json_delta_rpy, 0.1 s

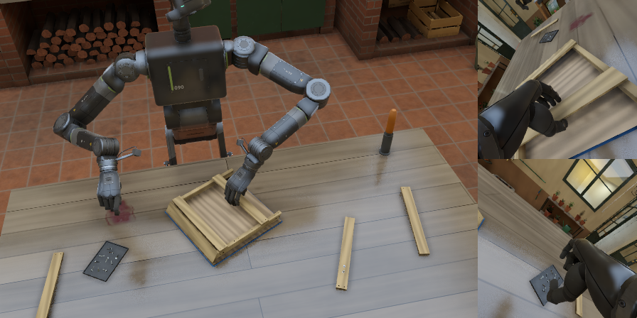R 491 -304 172, 26 -1 -97, 97 -1 26, 30, tips 15 16 107, 16 79 107, 6 44 74, -10 41 66, -21 40 60. L 400 116 52, 0 0 -100, -45 89 0, 39, tips 15 -20 125, 21 -74 126, 4 -73 126, -13 -73 121, -27 -73 109. Base. Camera 1644 -32 1415, -73 10 -68, 17 98 -4

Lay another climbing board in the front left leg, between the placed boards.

{"right": {"grip": 0.31}, "left": {"position": {"x": 0.4, "y": 0.0, "z": 1.0}}}
